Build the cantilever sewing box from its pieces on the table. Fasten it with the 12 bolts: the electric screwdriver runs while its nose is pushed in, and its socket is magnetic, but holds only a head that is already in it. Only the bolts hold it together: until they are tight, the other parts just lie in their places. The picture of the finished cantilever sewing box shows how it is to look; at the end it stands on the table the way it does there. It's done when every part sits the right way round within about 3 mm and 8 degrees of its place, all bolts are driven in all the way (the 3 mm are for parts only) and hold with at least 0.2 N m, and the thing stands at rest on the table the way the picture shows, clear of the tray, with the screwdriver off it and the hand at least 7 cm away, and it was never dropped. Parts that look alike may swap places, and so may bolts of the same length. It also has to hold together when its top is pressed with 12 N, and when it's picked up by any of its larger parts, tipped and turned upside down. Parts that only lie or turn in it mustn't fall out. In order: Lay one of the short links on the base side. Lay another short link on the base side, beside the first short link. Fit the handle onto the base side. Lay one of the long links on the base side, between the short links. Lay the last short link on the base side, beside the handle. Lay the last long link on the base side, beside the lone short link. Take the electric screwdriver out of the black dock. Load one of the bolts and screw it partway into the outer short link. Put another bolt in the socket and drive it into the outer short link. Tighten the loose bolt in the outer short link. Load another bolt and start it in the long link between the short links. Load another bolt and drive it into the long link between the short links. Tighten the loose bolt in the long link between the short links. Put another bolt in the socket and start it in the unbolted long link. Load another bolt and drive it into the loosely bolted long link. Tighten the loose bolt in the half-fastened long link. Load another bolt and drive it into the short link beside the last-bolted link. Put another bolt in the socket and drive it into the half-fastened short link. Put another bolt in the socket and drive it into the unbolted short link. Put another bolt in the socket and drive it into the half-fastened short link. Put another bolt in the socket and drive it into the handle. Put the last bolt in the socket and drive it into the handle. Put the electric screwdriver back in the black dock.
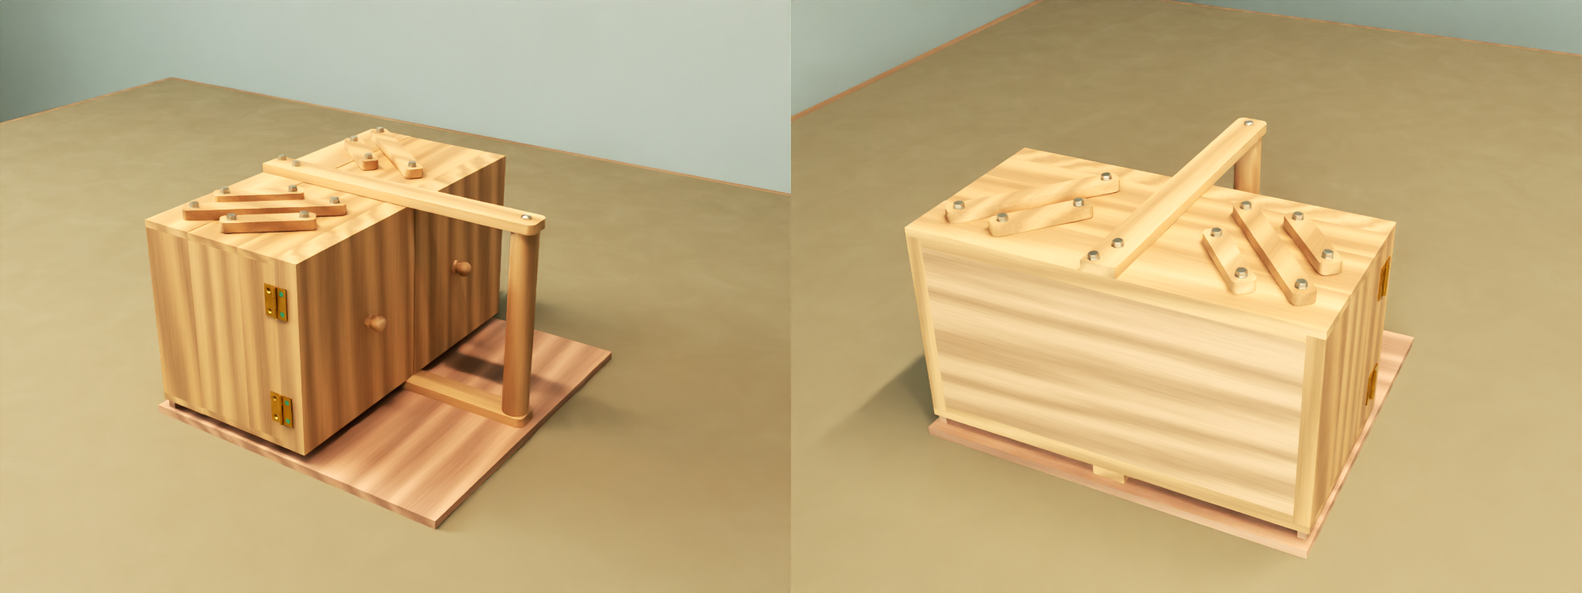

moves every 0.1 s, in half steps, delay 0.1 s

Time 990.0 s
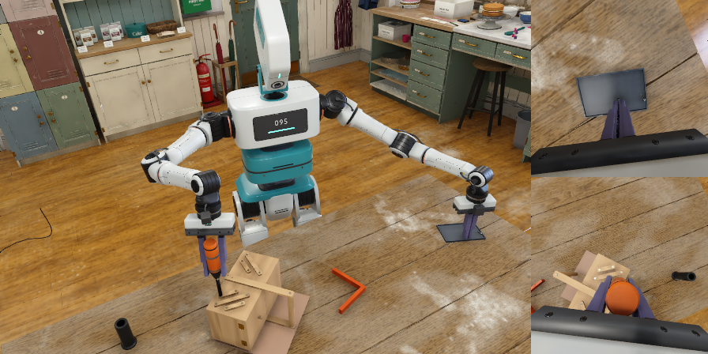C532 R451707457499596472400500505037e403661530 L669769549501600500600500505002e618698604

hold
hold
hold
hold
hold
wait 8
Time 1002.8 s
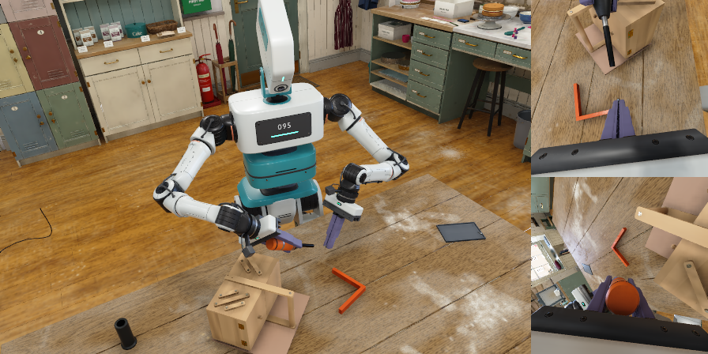C532 R508716490565570528424560525037e410684521 L535742515464589471436500577002e607711587

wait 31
R503500503
R512510511
R521520521
R527522524
R527522521
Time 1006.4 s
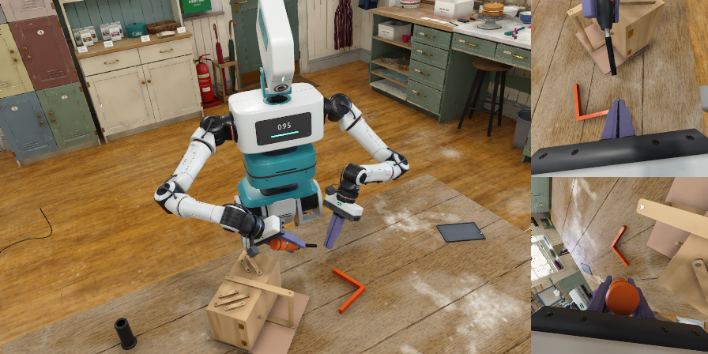C532 R512720494565570528424560525037e411686522 L535742516464589471436500577002e607711587

R522518515
R515512511
hold
hold
hold
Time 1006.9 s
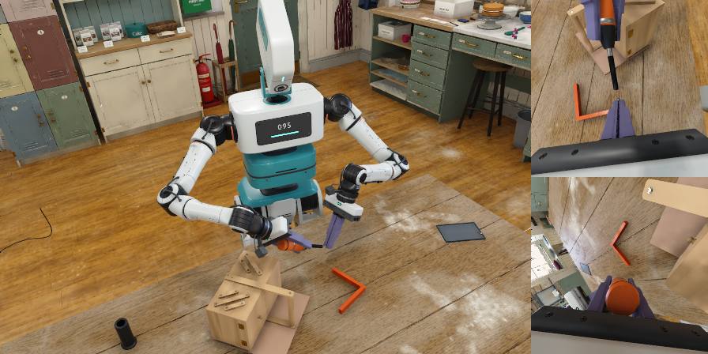C532 R515723496565570528424560525037e412688522 L535742515464589471436500577002e607711587

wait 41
L496496496
L491490490
L489488488
L488488489
L489490491
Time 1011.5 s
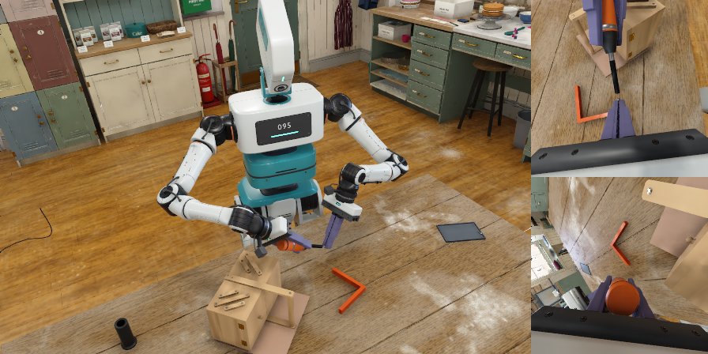C532 R515723496565570528424560525037e412688522 L533740513464589471436500577002e605710584

L493490493
L495492494
L493492495
hold
hold
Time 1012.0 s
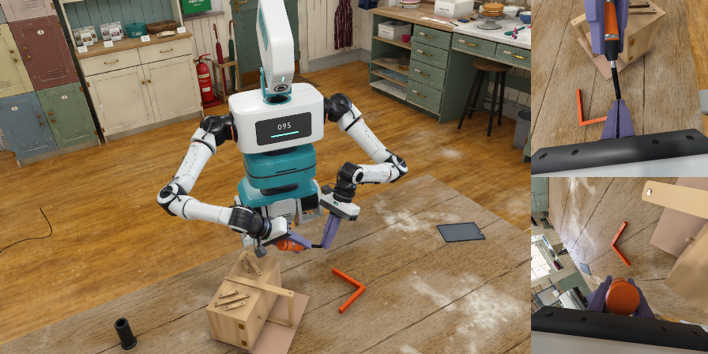C532 R515723496565570528424560525037e412688522 L532738512465589471436500577002e604709581

hold
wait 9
L496496498
L493494495
L491492492
L489490491
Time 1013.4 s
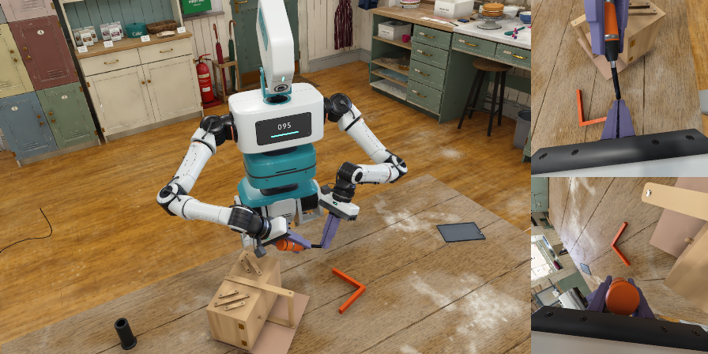C532 R515723495565570528424560525037e412688522 L531738511465589471436500577002e603709580

hold
L497494500
L504500504
hold
hold
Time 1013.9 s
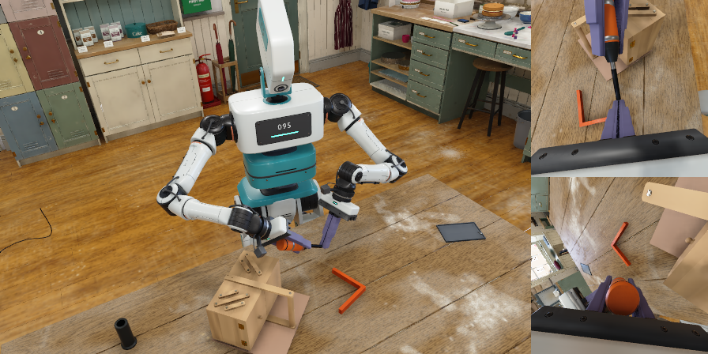C532 R515723496565570528424560525037e412688522 L531738512465589471436500577002e603709581

hold
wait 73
L499500499499500501518
hold
hold
hold
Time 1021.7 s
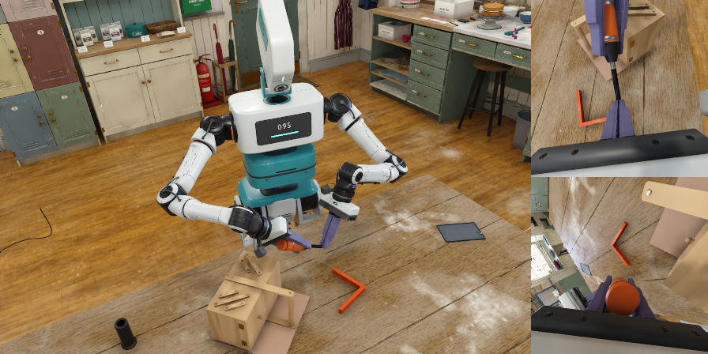C532 R515723496565570528424560525037e412688522 L531738512465589471436500577002e604709581

hold
R500498500
L507502507
L522504518
L540506526501498499500
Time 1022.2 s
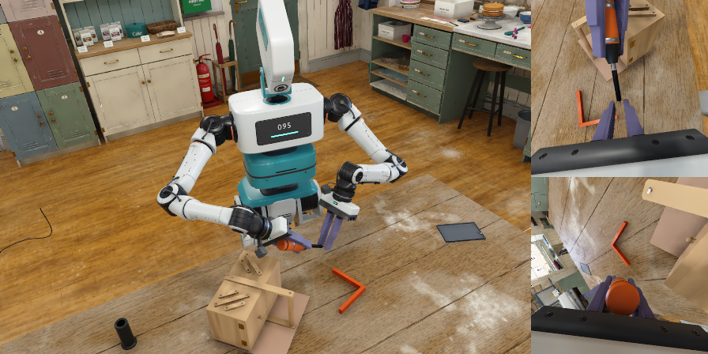C532 R515723496565570528424560525037e412688522 L532738513464589470436500577020e605709583

L559508530506492500500
R497490500499500501500 L575510533508486500500
R493474495491498505500 L589510528511480501500
R488452492483494507500 L598510525516476499500
R481428490477490510500 L603512526517474501500
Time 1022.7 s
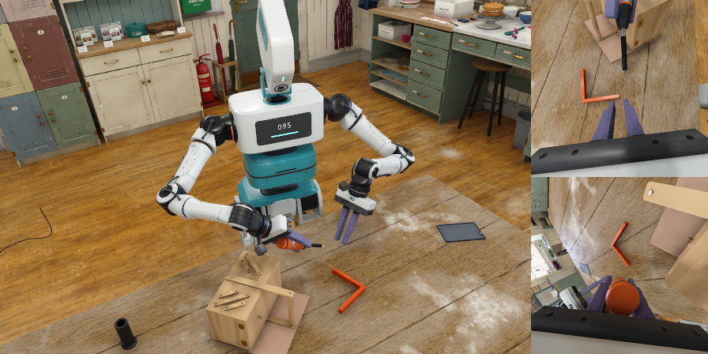C532 R514720495563573526422559522037e411684521 L552741520468591473427494568020e617705598

R475412490474490513500 L605512524516474499500e534476553
R471406488471488515500 L603510523514474498500
R463412485469486517500 L603510523514472498500
R451420482469484519500 L603512523514472498500
R439432477470482521500 L604512520514472498500
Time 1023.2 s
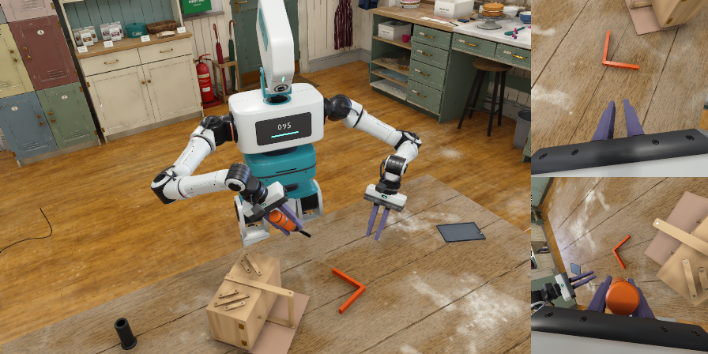C532 R506697492550586511414551497037e411668517 L581744527474594478412486545020e625697612

R427450469470482521500 L605512522513472497500
R414468464470484521500 L605512524513472497503
R407486462472484522500 L603512526514472495500
R403498460475484523500 L602512524512472495500
R402506462477484523500 L601514526512472495495
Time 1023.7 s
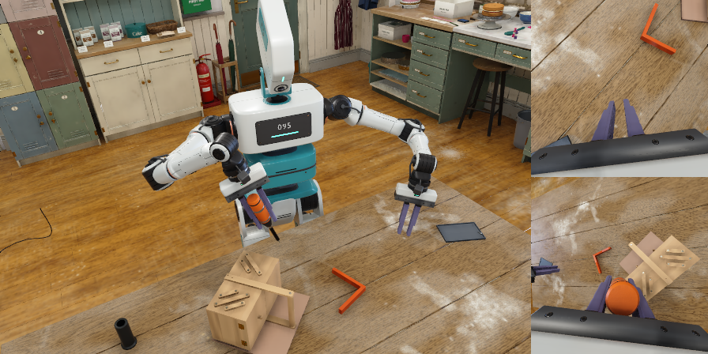C532 R484687483531595491408527471037e404660521 L610747533481597485403484518023e629689620

R404510465479484524500 L600512528512472495500
R411520467480486523500 L603508526512472495500
R429532472485488519500 L605508524510470494505
R456540483489492512500 L603508526510470494500
R478540493494496508500 L603508529509472492500
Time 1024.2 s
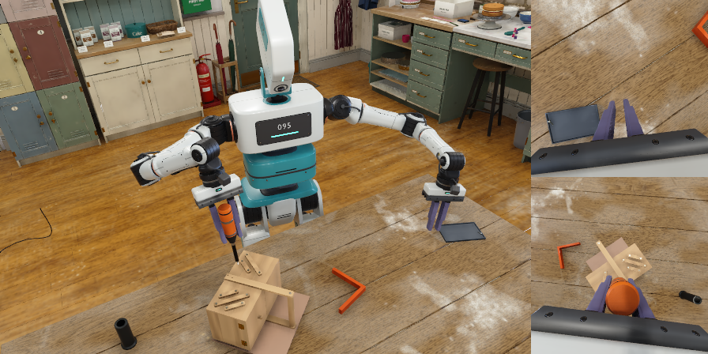C532 R461694474514596477410503456037e394662527 L639750541488599491401487489018e631685621

R493530498 L603510526509472492500
R499518501 L606510523509470492500
R500506500 L603512523507472493500
L598514523506474492500
L588520521505476490500
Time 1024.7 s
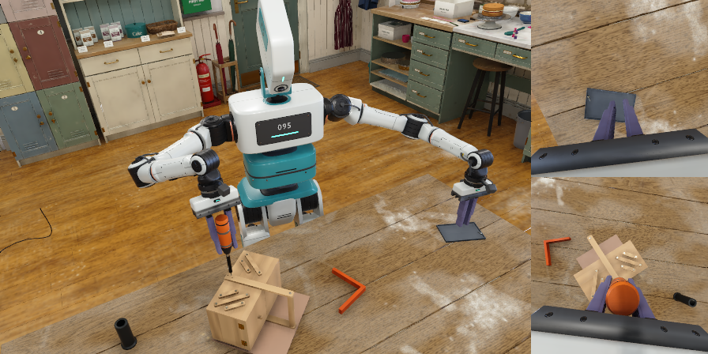C532 R459700473512596476411500454037e392664528 L667753548495600496408494462018e630685614

L574526517506478492500
L552534510505486493500
R500498500 L530538503502492496500
L511532501
L503522500500500497500
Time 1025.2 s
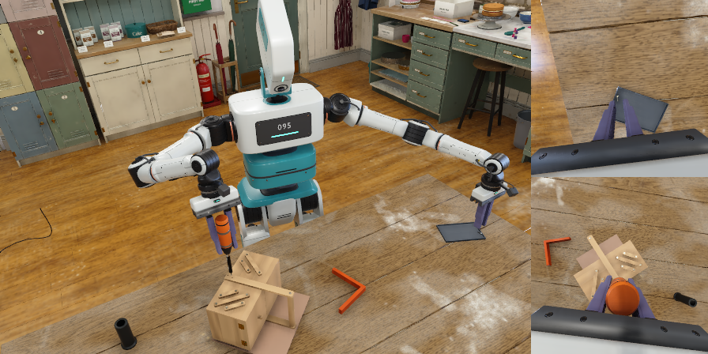C532 R459700473512596476411500455037e392664528 L682761552499600500414499448018e628687605

L500512500
hold
hold
hold
hold
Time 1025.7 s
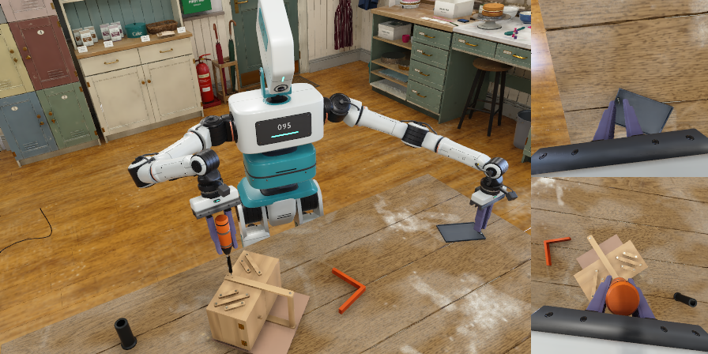C532 R459700473512596476411500455037e392664528 L682763552500600500414500449018e628688605

hold
hold
hold
hold
hold
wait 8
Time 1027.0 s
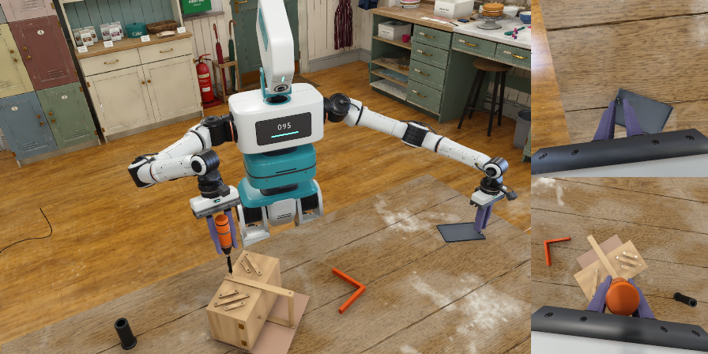C532 R459700473512596476411500455037e392664528 L682763552500600500414500449018e628688605

hold
hold
hold
hold
hold
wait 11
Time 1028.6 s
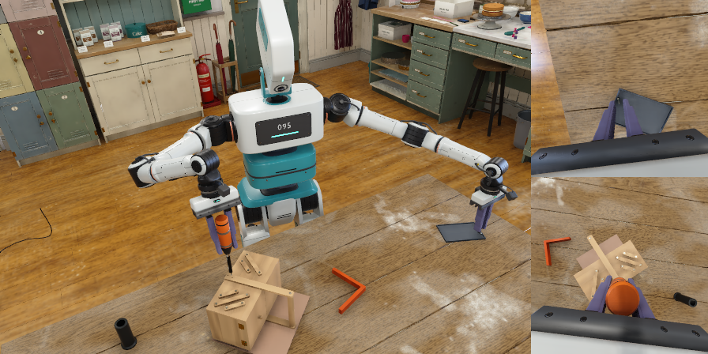C532 R459700473512596476411500455037e392664528 L682763552500600500414500449018e628688605

hold
hold
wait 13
R501502501
R503510503
R501512504
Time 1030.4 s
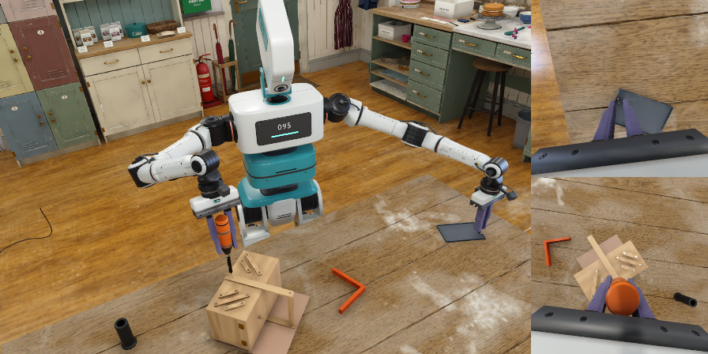C532 R459701473512596476411500455037e392664528 L682763552500600500414500449018e628688605

R501508501
R500502500
R500502500
hold
R500502500
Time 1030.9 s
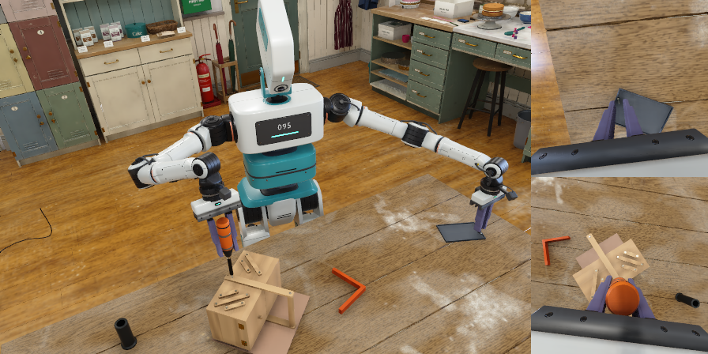C532 R459703474512596476411500455037e392665528 L682763552500600500414500449018e628688605

R500502500
R500502500
R499500501
hold
hold
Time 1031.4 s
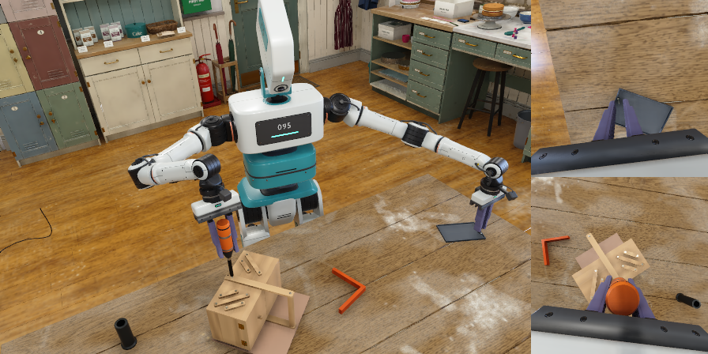C532 R459704474512596476411500455037e392665529 L682763552500600500414500449018e628688605

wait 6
R500498500
hold
R501500499
hold
R500500500
R500500500
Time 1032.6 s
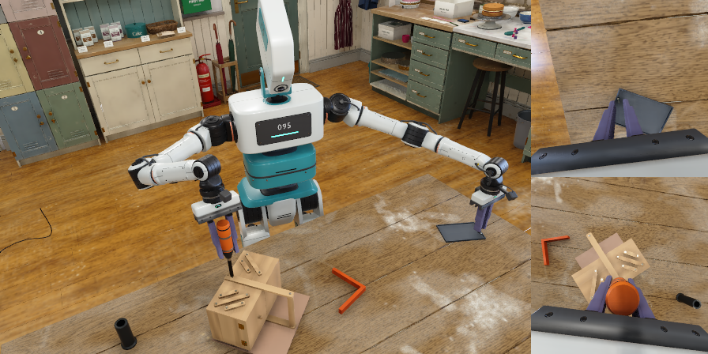C532 R459705473512596476411500455037e392665529 L682763552500600500414500449018e628688605

R499502501
R499502501
hold
hold
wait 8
R500498500
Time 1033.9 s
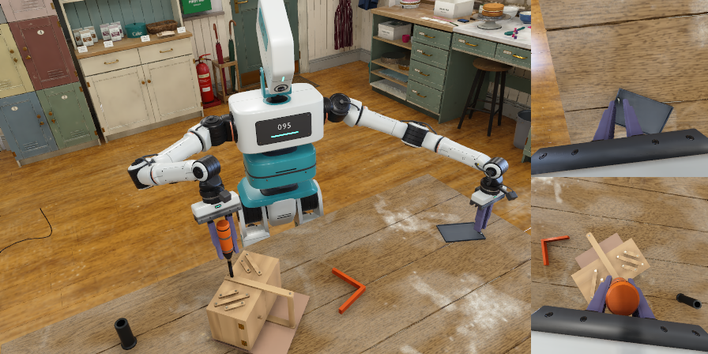C532 R459705473513596476411500455037e391666529 L682763552500600500414500449018e628688605

R500494500
hold
R500496500
hold
R500500500
R500502500e496494504
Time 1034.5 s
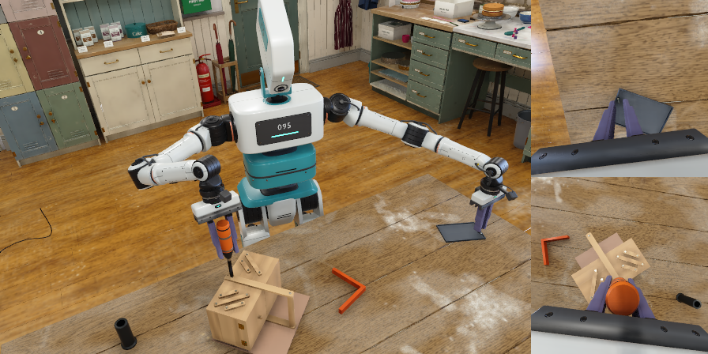C532 R459705473512596476411500455037e392665529 L682763552500600500414500449018e628688605

R500502500 Le497504500
Re497498503
Le500506503
Re499498501
Le501506501
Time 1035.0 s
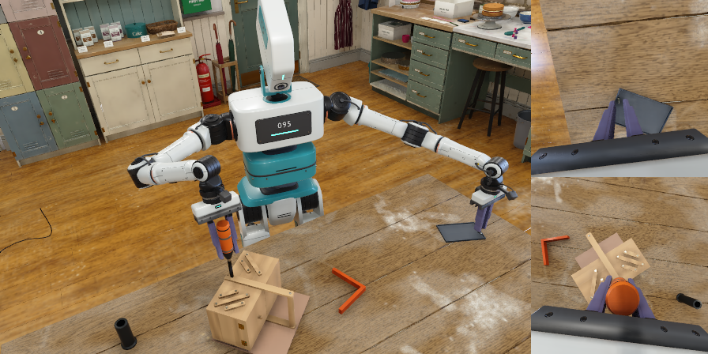C532 R459705473513596476411500455037e392665529 L682764552500600500414500449018e628688604

Re497496503
Le501504501
Re497496503
Le501506504
Re497496503
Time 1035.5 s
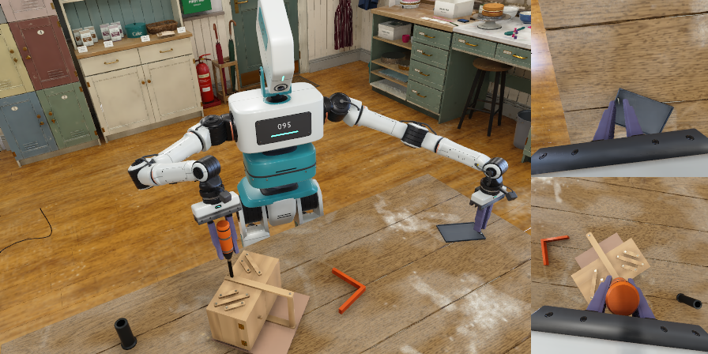C532 R459705473512596476411500455037e392665529 L682763552500600500414500449018e628687604

Le501506501
Re497496503
Le501506504
Re497494503
Le501506501
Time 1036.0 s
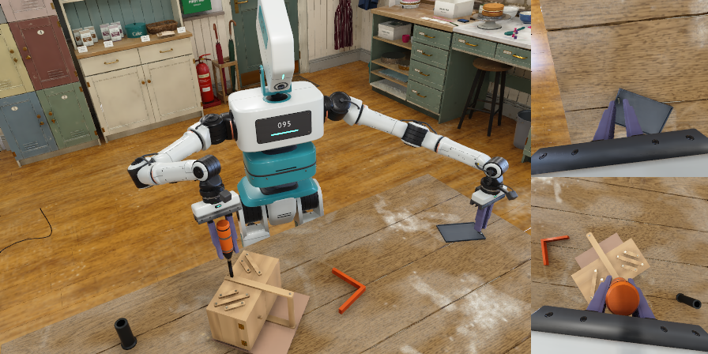C532 R459705473513596476411500455037e392665529 L682764552500600500414500449018e628687604

Re497496503
Le501508504
Re497494503
Le501506501
Re497494503
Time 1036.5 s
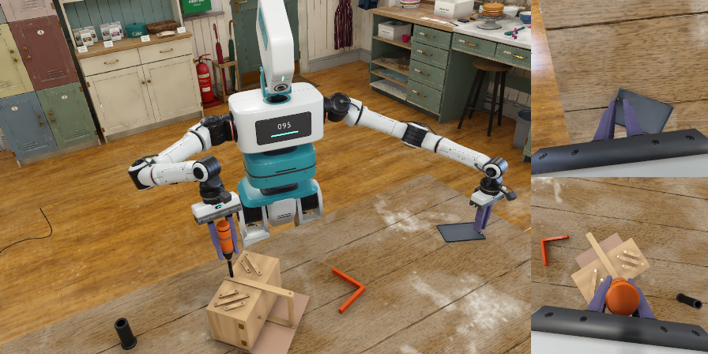C532 R459705473512596476411500455037e392665529 L682763552500600500414500449018e628687604

Le501508504
Re497494503
Le503506503
Re497494503
Le500508503
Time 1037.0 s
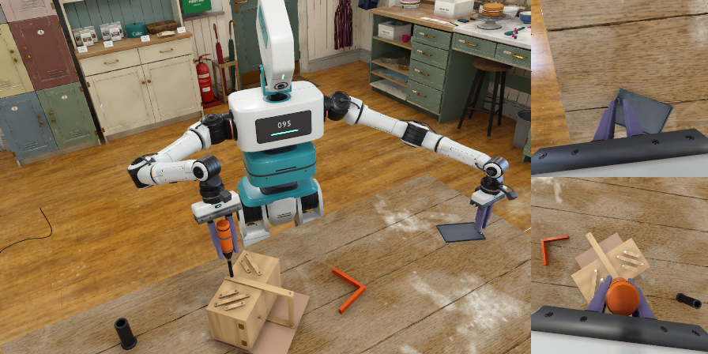C532 R459706473513596476411500455037e392665529 L682764552500600500414500449018e628687604

Re497496503
Le501508504
Re497494503
Le503506503
Re497494503
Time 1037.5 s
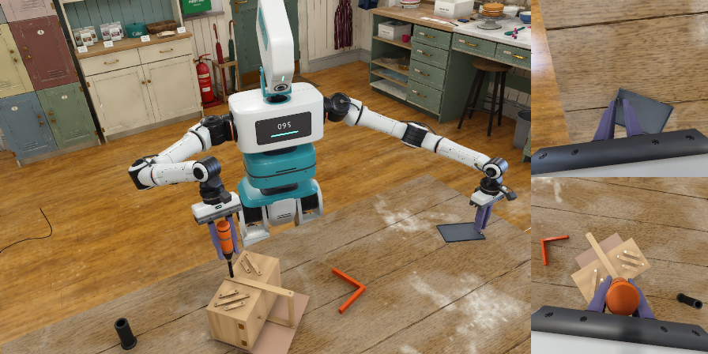C532 R459705473512596476411500455037e392666529 L682763552500600500414500449018e628687604

R500496500 Le500508503
R499494501e496492501
R500492500 Le503506503
R500494500
R500498500
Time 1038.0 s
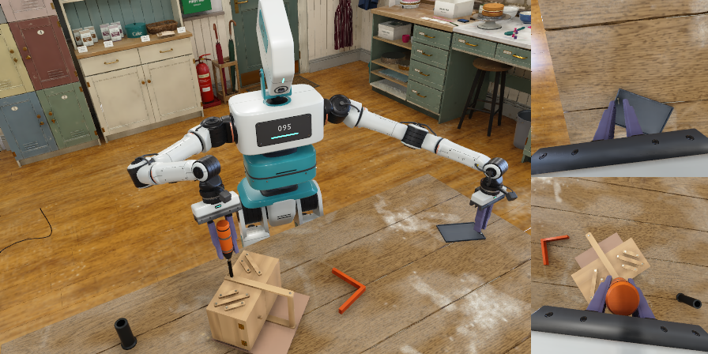C532 R459705473512596476411500455037e391664529 L682763552500600500414500449018e628688605

hold
R500498500
R500500500
hold
R500500500
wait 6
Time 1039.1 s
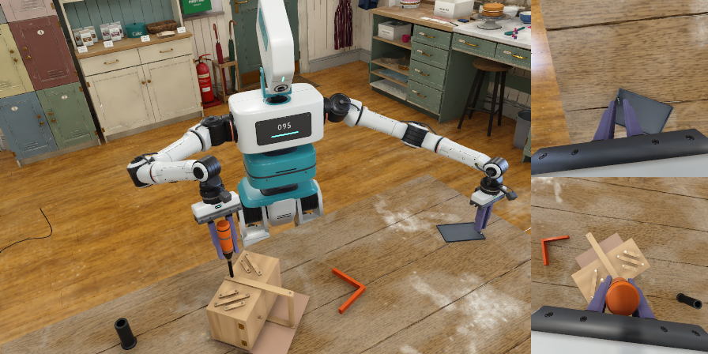C532 R459705473513596476411500455037e391664529 L682763552500600500414500449018e628688605

hold
R500502500
R500506500
R500510500
R500510500
R500510500
R499512499
hold
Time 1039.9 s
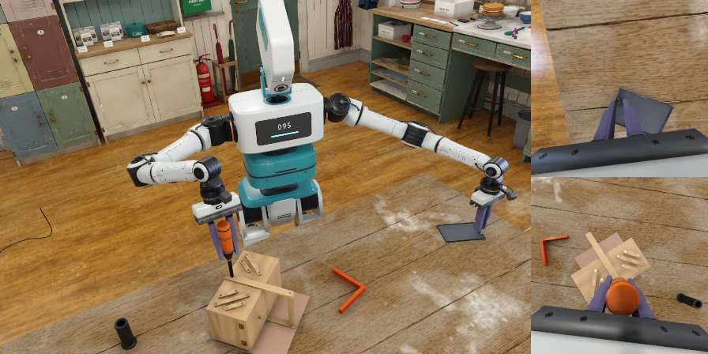C532 R459706474512596476411500454037e391664529 L682763552500600500414500449018e628688605

R499510499
hold
R500512500
hold
hold
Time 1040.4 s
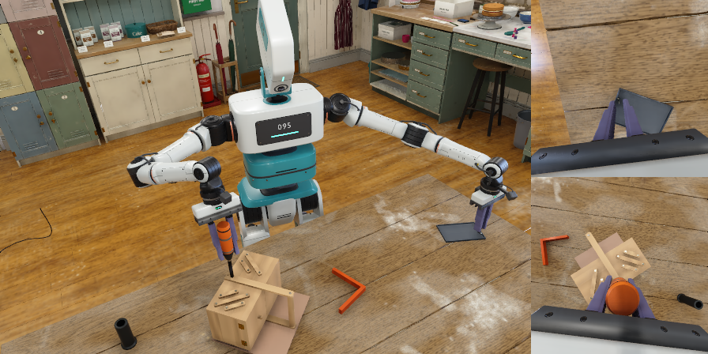C532 R459706474512596475411500455037e391664529 L682763552500600500414500449018e628688605

R499512499
R499514499
hold
hold
hold
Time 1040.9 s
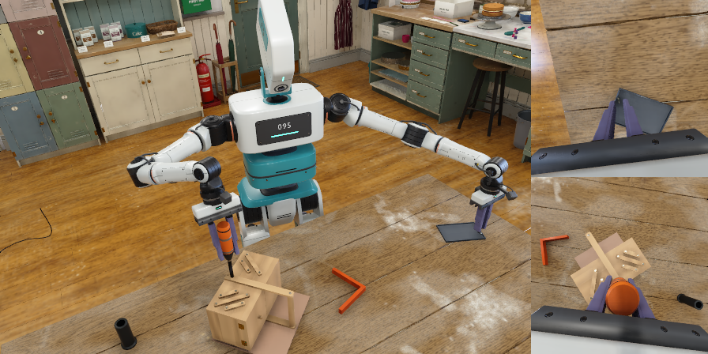C532 R459706474513596476411500454037e391665529 L682763552500600500414500449018e628688605

hold
hold
hold
hold
hold
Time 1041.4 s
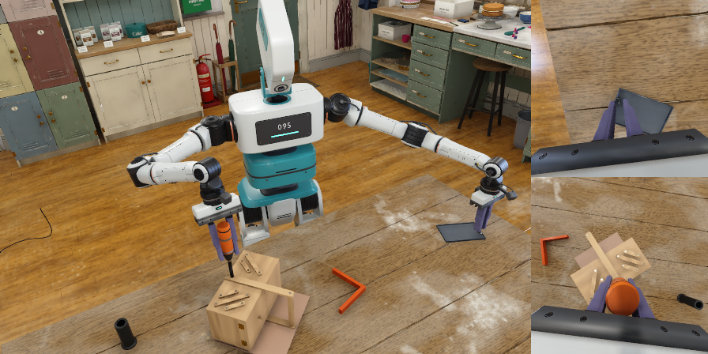C532 R459707474513596476411500454037e391665529 L682763552500600500414500449018e628688605

hold
Re506530498
hold
hold
hold
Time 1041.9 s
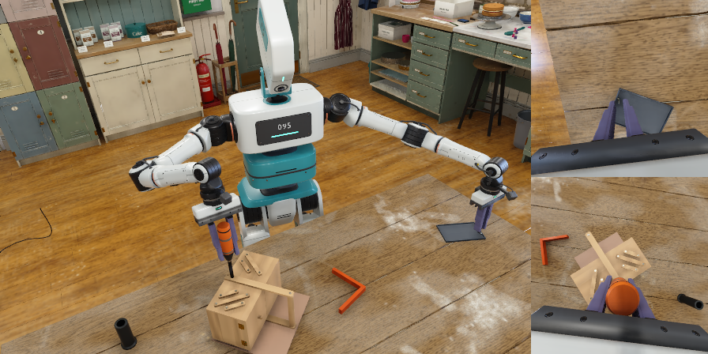C532 R459707474513596476411500454037e392668529 L682763552500600500414500449018e628688605

hold
R499512499
hold
R499514499
hold
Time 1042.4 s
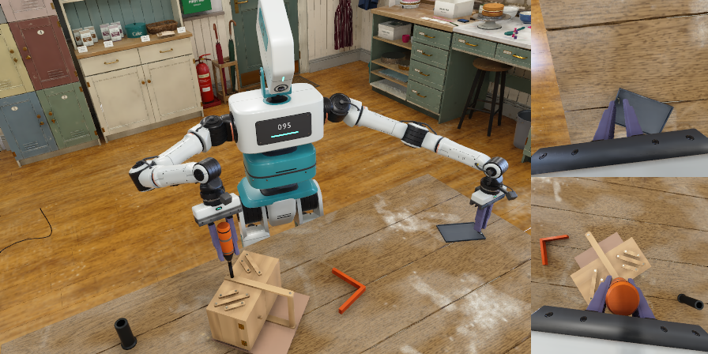C532 R459707474513596476411500454037e392668529 L682763552500600500414500449018e628688605

hold
hold
hold
hold
hold
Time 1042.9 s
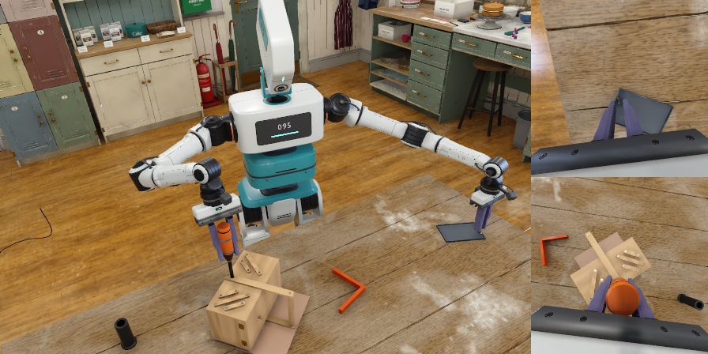C532 R459707474513596476411500454037e392668529 L682763552500600500414500449018e628688605

hold
hold
hold
R500512500
hold
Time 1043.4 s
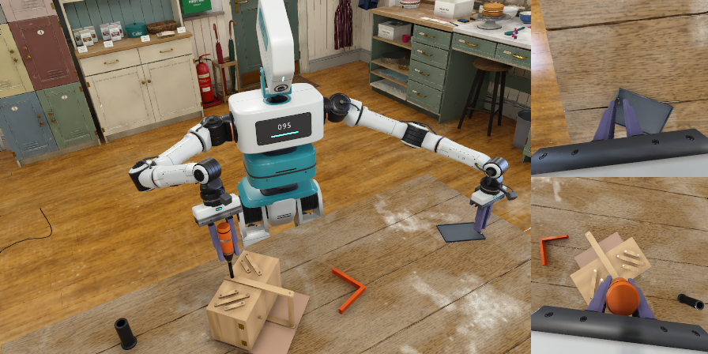C532 R459707474512596476411500455037e392668529 L682763552500600500414500449018e628688605

R499512499
R499512499
hold
hold
hold
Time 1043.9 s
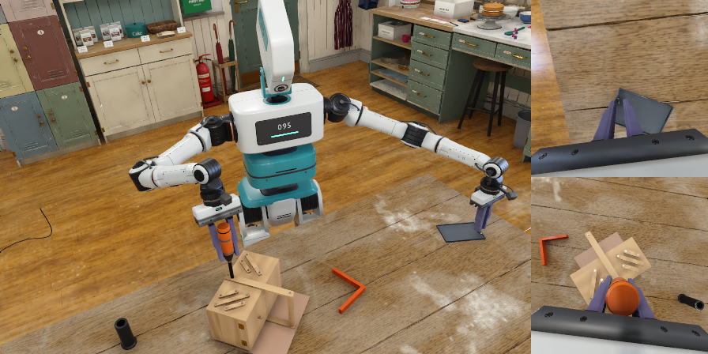C532 R460708474513596476411500454036e392668529 L682763552500600500414500449018e628688605

hold
R499512499
hold
hold
R499514499
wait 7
L501500499500500500495
L501508499500506500500
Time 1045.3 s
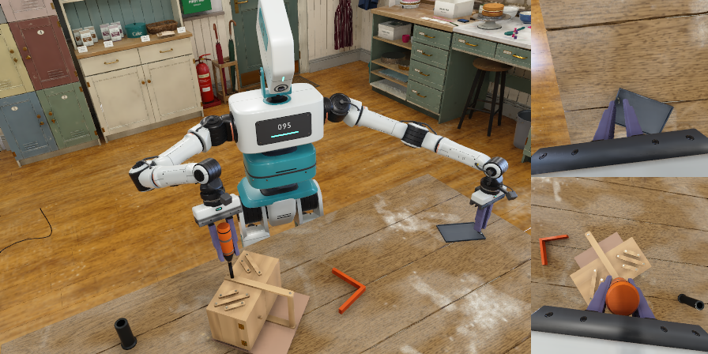C532 R459708474513596475411500454036e392668529 L682763552500600500414500449018e628688604

L501516499500512500493
L501518499500512500500
L501516499500508500500
L500512497501504499500
L500508497
